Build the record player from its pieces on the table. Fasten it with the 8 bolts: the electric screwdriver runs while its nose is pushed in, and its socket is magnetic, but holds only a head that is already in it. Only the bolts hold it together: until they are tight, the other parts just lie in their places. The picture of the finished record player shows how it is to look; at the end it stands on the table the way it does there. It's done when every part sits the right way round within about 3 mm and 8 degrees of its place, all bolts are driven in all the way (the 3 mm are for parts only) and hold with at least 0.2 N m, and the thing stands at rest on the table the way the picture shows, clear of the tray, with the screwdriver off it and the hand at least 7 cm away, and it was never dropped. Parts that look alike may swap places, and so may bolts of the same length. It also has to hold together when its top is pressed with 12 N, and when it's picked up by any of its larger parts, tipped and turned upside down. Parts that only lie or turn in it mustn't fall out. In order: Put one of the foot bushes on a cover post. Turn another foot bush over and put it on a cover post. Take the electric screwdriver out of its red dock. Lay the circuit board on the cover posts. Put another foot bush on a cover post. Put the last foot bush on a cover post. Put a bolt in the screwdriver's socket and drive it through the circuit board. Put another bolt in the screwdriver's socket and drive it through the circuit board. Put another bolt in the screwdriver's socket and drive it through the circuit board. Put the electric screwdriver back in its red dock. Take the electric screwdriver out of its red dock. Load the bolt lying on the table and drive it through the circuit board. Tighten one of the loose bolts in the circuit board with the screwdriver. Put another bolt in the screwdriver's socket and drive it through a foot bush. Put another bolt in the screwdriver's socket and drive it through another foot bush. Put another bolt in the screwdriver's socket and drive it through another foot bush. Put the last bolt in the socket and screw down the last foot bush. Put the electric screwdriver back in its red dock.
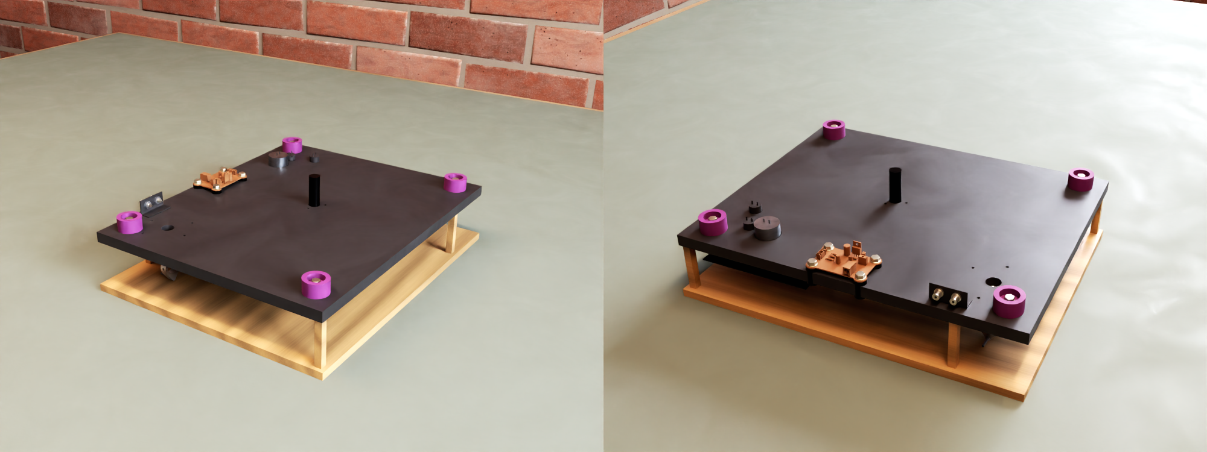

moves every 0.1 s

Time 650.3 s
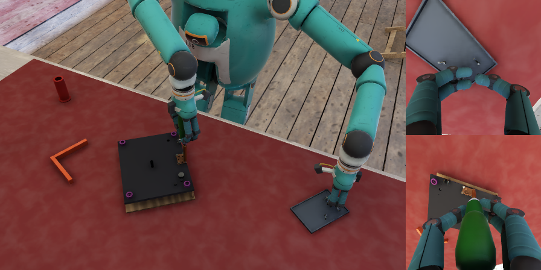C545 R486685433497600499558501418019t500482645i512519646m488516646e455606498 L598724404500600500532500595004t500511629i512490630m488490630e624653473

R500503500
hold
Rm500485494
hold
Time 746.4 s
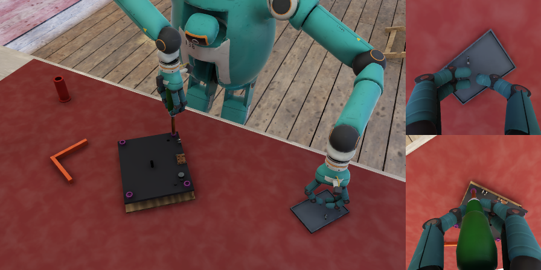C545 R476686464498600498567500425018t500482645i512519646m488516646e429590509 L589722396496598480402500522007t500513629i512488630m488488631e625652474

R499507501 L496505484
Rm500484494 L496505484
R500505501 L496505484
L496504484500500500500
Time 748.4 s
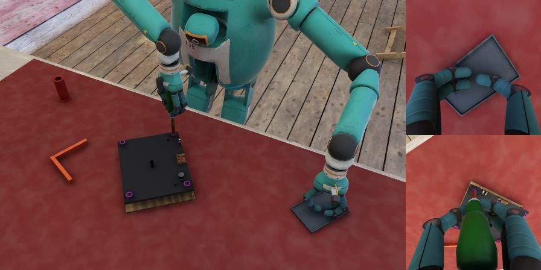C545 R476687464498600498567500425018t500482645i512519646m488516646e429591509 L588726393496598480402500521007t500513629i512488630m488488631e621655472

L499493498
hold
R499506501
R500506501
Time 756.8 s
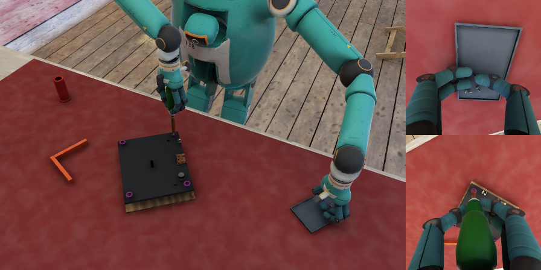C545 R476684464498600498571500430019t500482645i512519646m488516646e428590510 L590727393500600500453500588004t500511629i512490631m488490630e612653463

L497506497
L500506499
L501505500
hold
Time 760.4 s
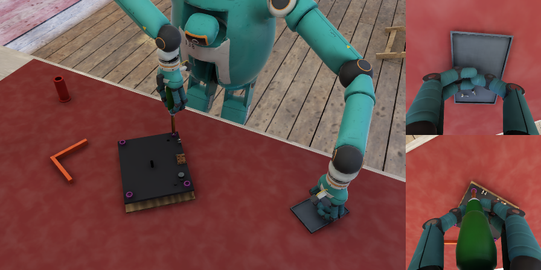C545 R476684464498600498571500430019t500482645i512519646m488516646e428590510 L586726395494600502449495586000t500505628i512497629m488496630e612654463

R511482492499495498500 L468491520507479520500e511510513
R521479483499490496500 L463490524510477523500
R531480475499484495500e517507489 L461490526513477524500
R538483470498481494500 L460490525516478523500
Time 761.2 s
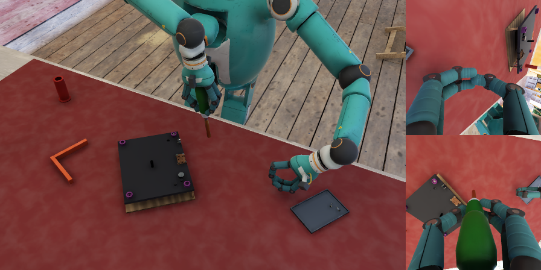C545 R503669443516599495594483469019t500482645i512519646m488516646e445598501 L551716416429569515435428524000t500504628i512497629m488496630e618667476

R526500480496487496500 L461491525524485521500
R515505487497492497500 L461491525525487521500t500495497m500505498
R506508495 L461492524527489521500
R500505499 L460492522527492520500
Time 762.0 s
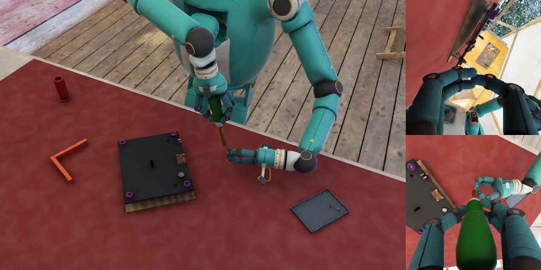C545 R511671437521598494596478483019t500482645i512519646m488516646e452604498 L518708436402504521485418445000t500505629i512497629m488497630e606689490

L493499504505500504500
L499499501
hold
hold
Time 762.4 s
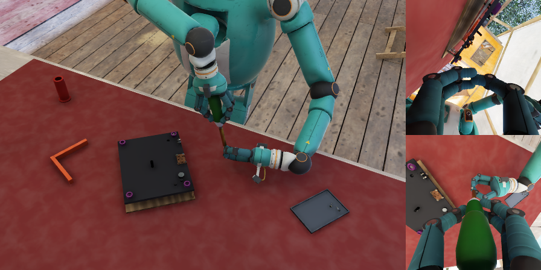C545 R511671437521598493596478483019t500482645i512519646m488516646e452604498 L516707437402500521488420442000t500505629i512497629m488497630e605690490

hold
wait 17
R500501501
R499504503
R498506505
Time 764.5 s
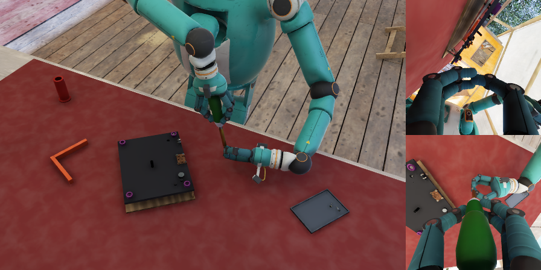C545 R510672437521598493596478483019t500482645i512519646m488516646e451604498 L516707437402500521488420442000t500505629i512497629m488497630e605690490

R498507505
R499506504
R500505502
hold
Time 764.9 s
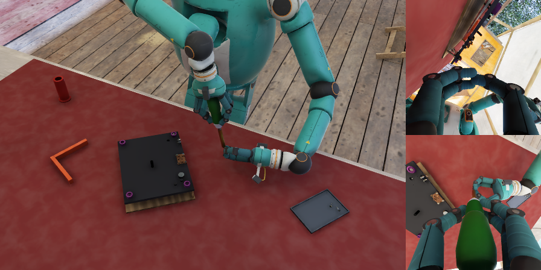C545 R510675439521598493596478483019t500482645i512519646m488516646e449605499 L516707437402500521488420442000t500505629i512497629m488497630e605690490

R500501500
Lt500496497
hold
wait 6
R501499500
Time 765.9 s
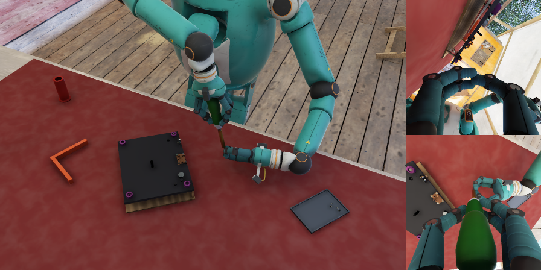C545 R510675439521598494596478483019t500482645i512519646m488516646e449605498 L516707437402500521488420442000t500504629i512497629m488497630e605690490

R502499499
R503500499
R504500500500500502500
R507499499501500505500
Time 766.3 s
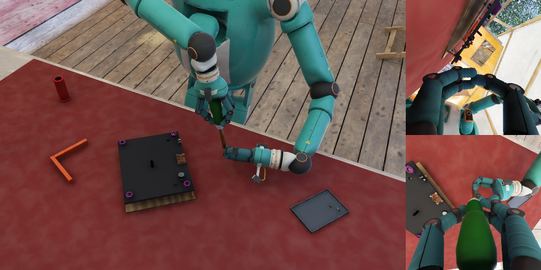C545 R511675438519598494597480483019t500482645i512519646m488516646e451606498 L516707437402500521488420442000t500504629i512497629m488497630e605690490

R510497497503502508500
R512497497504505510500
R511498497504512510500
R508498498504525508500 Lt500495497
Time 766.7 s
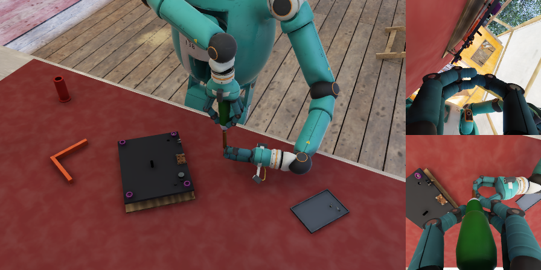C545 R516675437504600499595496468019t500482645i512519646m488516646e467607498 L517707437402500521488420442000t500505629i512497629m488497630e605690490

R506498499503537506500e529501503
R503499500502545504500
R501499501501548502500 Lt500496497
R499499501500550501500e503496502 Li500503499
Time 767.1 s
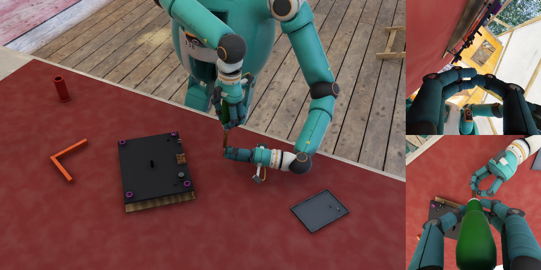C545 R517675437499600501553501415019t500482645i512519646m488516646e476608498 L516707437402500521488420442000t500504629i512497629m488497630e605690490

R499500501500550500500
R501500502500550500500
R501500501501550501500e505498501 Lt500496498m500503498
R501499501501550501500
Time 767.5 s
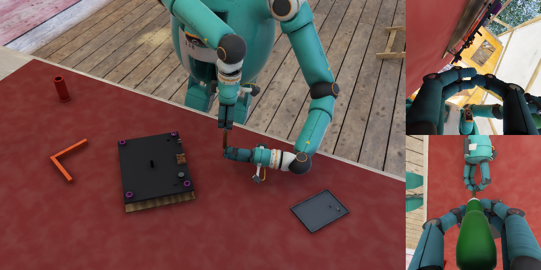C545 R517675438499600502479502402019t500482645i512519646m488516646e477606499 L516707437402500521488420442000t500504629i512497630m488497630e605690490

R501500501500543501500
R501498500500520500500 Lt500497498
R500499500500500500500 Li500502498m500503498
R500498501500496500500
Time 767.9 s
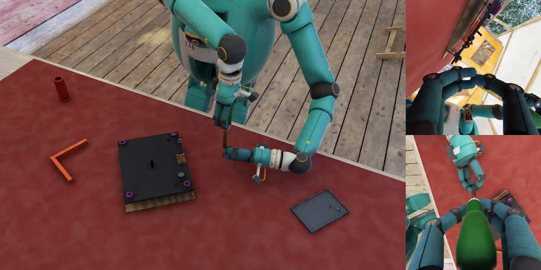C545 R517675438499600502456502410019t500482645i512519646m488516646e478606499 L516707437402500521488420442000t500504629i512497630m488497630e605691490

R500497501
R500497500 Li500503498
Lt500496497
hold
Lm500503498
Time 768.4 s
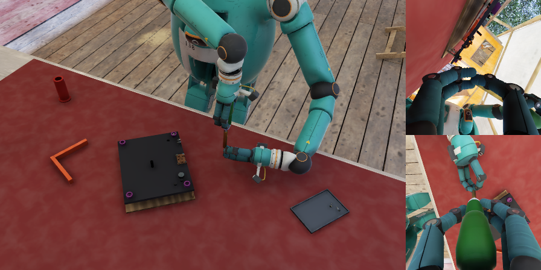C545 R517674438499600502456502410019t500482645i512519646m488516646e477606499 L516707437402500521488420442000t500504629i512497630m488497630e605691490

Li500504498
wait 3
Lt500497498i500502499
Lt500501499i500498500m500498499
Lt500508500i500492500m500492500
Lt500510501i500490501m500489501
Lt500509501i500491501
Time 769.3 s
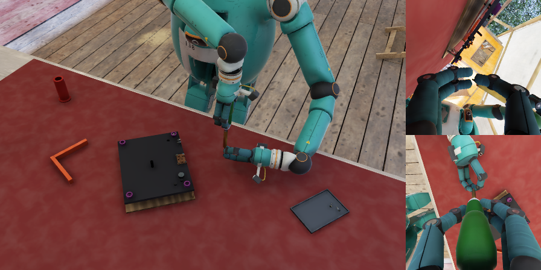C545 R517674438499600502456502410019t500482645i512519646m488516646e477606499 L516707437402500521488420442006t500512629i512490630m488489630e605691490

L500500500
Lm500498500
hold
hold
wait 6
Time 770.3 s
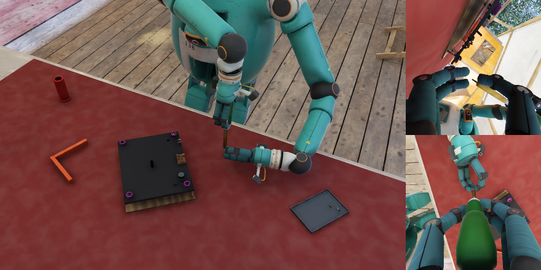C545 R517674438499600502456502410019t500482645i512519646m488516646e477606499 L516707437402500521488420442012t500515629i512486631m488486631e605691490

hold
hold
hold
hold
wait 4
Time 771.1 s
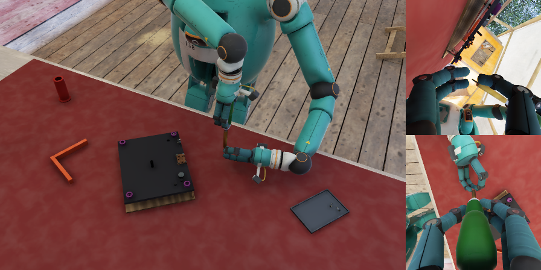C545 R517674438499600502456502410019t500482645i512519646m488516646e477606499 L516707437402500521488420442012t500515629i512486631m488486631e605691490

hold
hold
hold
hold
R501495500 L502500500
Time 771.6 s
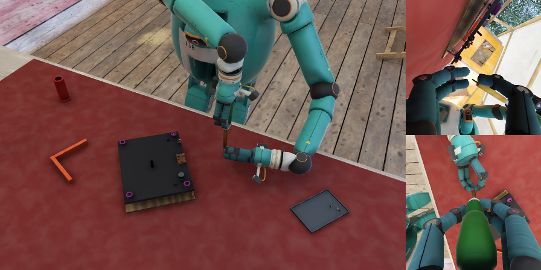C545 R517674438499600502456502410019t500482645i512519646m488516646e477606499 L516707437402500521488420442012t500515629i512486631m488486631e605691490

R500488500 L504500500
R491484501500496500500e492486502 L507499499
R478484504500490500500 L511499499t500498500i500502500m500502500
R463490506499484499500 L518501496503500496500i500501499m500501499
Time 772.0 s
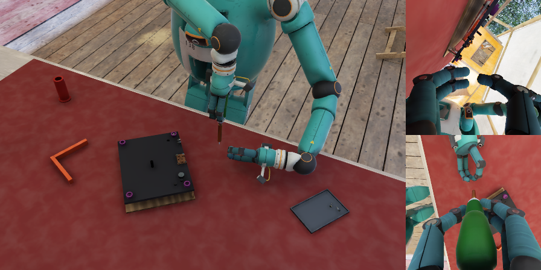C545 R511668439499600502466501406019t500482645i512519646m488516646e473600500 L521707436402500521487420441011t500514629i512487631m488486631e606690491

R452500508500480499500e448479503 L525503491508499490500t500496498i500503498m500503498
R446504509500479500500 L531503485515498483500t500493496i500505497m500505497
R447503510500478500500 L535505481521497477500t500493496i500506497m500506497
R447503511500477500500e451492511 L536505479523494473500i500505498
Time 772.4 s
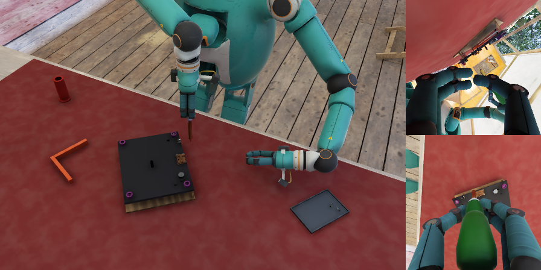C545 R487670443499600501499501400019t500482645i512519646m488516646e449593502 L535710429405523520470444423000t500507626i512492628m488492628e616680486

R445505511500478500500 L535505480523491472500t500497499m500503499
R445506510500478500500 L534506482523489472500t500505504i500497503m500498503
R447508510500478500500e459502515 L534508482522487472500t500505504e512467485
R449506510500478500500 L534507481520484473500i500497503
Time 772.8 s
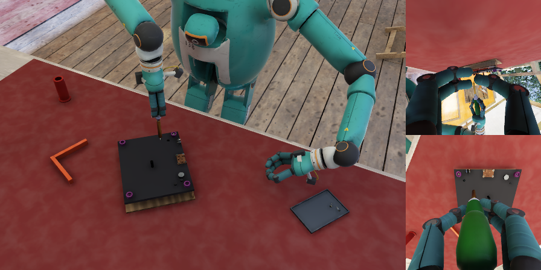C545 R463673448499600500532500405019t500482645i512519646m488516646e429592508 L550713421419555517471487405003t500510629i512490630m488491630e623663479

R449503511500478500500 L533506481519482473500
R448503511500478500500e465503521 L533506481517480473500
R448504510499478501500 L532506481515478473500
R455509508500481501500 L533506481514476474500
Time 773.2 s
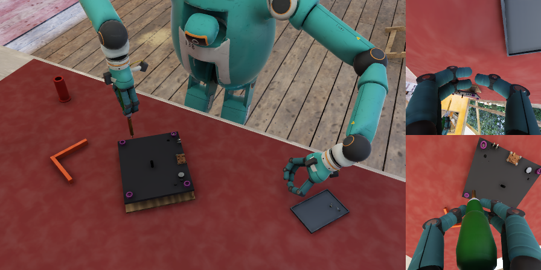C545 R441675453499600498561499421018t500482645i512519646m488516646e413594518 L566717412442581512504518402004t500511629i512490631m488490630e625650473

R466515507500486500500 L533507481512474474500
R481516504500492500500 L533507481509473475500
R493513502e498504500 L533507482506472475500
R500508500500499501500 L533508482504471476500
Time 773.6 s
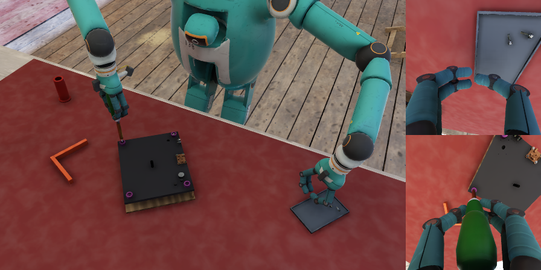C545 R433682454499600499569500428018t500482645i512519646m488516646e407598521 L581720403473596505551519416004t500511629i512490631m488490630e623643468

L532508481502471477500
R501500500500500500500 L527507483500475480500
R500499501 L521506487499480484500
L513504493499487490500
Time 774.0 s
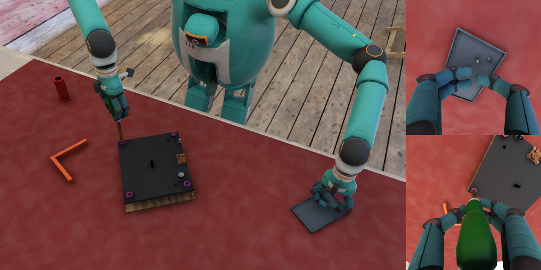C545 R433682454499600499570500428018t500482645i512519646m488516646e407599520 L593723396499600500579501439004t500511629i512490631m488490630e618642464

L505501498
hold
L500500500
hold
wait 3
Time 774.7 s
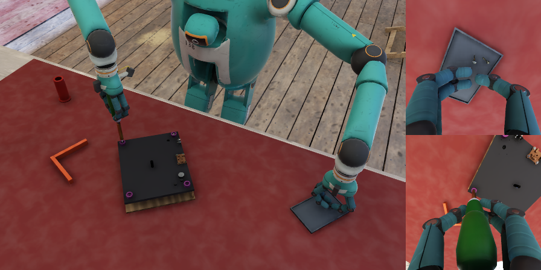C545 R434682454499600499570500428018t500482645i512519646m488516646e407598520 L593724396500600500580500440004t500511629i512490631m488490630e618642463

hold
hold
hold
hold
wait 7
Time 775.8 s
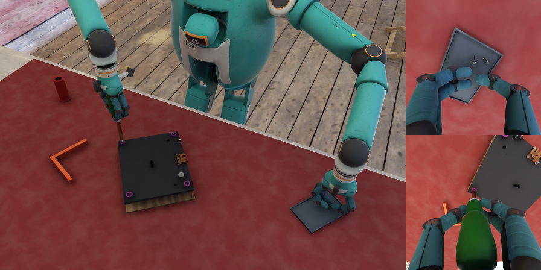C545 R434682454499600499570500428018t500482645i512519646m488516646e407598520 L593724396500600500580500440004t500511629i512490631m488490630e618642463

hold
hold
hold
hold
hold
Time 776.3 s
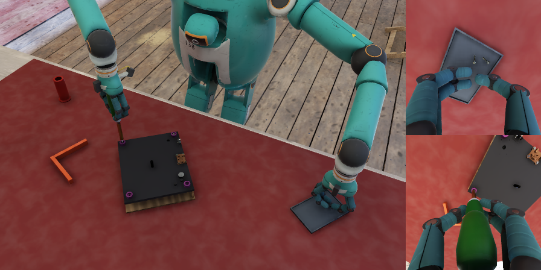C545 R434682454499600499570500428018t500482645i512519646m488516646e407598520 L593724396500600500580500440004t500511629i512490631m488490630e618642463

hold
hold
hold
hold
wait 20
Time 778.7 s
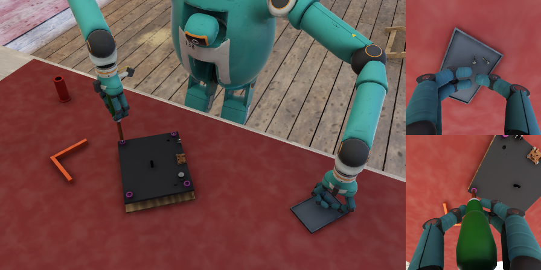C545 R434682454499600499570500428018t500482645i512519646m488516646e407598520 L593724396500600500580500440004t500511629i512490631m488490630e618642463

hold
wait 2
R501500499
R501501499
R500502499
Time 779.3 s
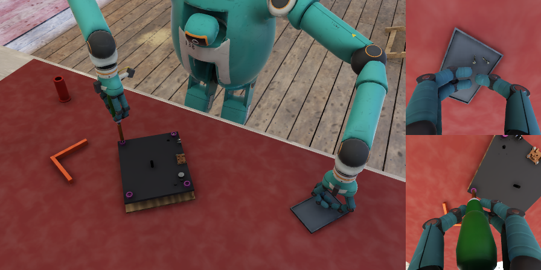C545 R434683454499600499570500428018t500482645i512519646m488516646e408599520 L593724396500600500580500440004t500511629i512490631m488490630e618642463

R500502500
R500501500
R500501500
hold
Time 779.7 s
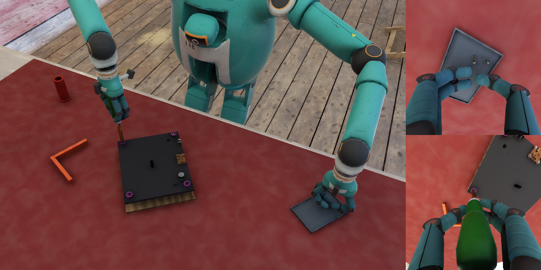C545 R434684454499600499570500428018t500482645i512519646m488516646e408599520 L593724396500600500580500440004t500511629i512490631m488490630e618642463

hold
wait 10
R500501500
R500503500
R501504500
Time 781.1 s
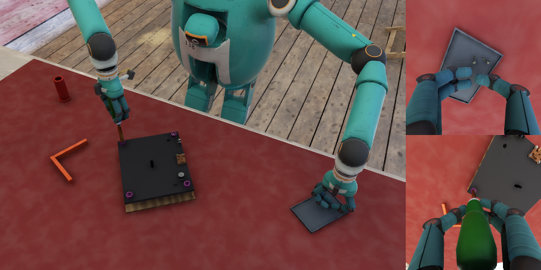C545 R434685454499600499570500428018t500482645i512519646m488516646e408600520 L593724396500600500580500440004t500511629i512490631m488490630e618642463

R501503499
hold
hold
hold
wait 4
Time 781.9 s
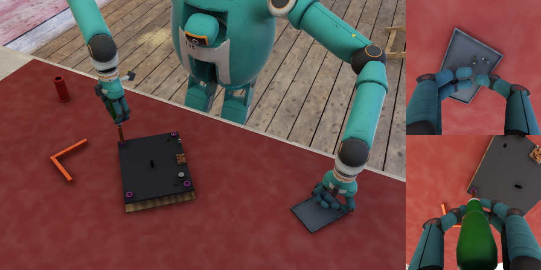C545 R434685454499600499570500428018t500482645i512519646m488516646e408600519 L593724396500600500580500440004t500511629i512490631m488490630e617642463

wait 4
R499500500
R499498500
hold
R500499500
R500500500
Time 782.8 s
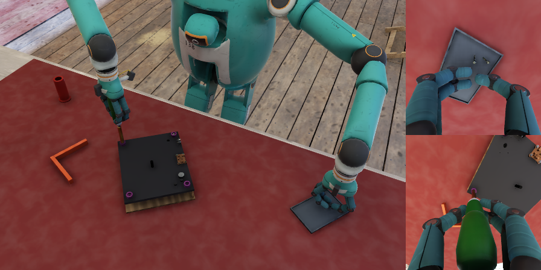C545 R434685454499600499570500428018t500482645i512519646m488516646e408600519 L593724396500600500580500440004t500511629i512490631m488490630e618642463

R500501500
hold
hold
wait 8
R499499500
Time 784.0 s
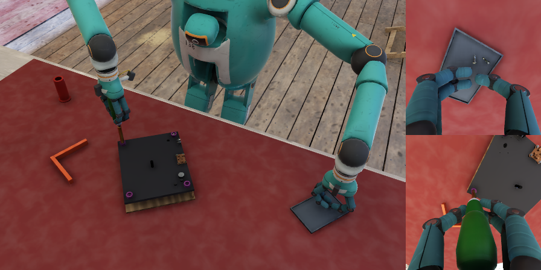C545 R434685454499600499570500428018t500482645i512519646m488516646e408600519 L593724396500600500580500440004t500511629i512490631m488490630e617642463

R499498500
R500498499
R500499499
R500501499
